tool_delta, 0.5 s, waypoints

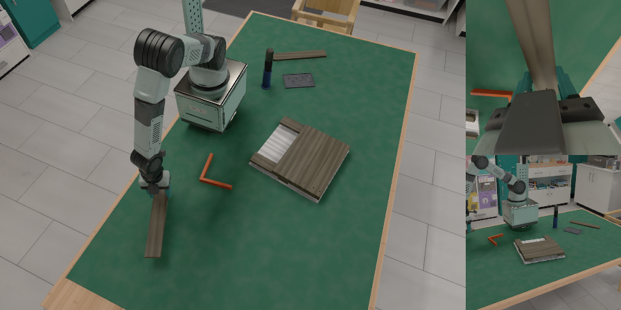R -260 1028 528, 0 100 0, -100 0 0, 51. Camera 1108, 0 83 56, 100 0 0

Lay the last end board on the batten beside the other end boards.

R457395495500500428490
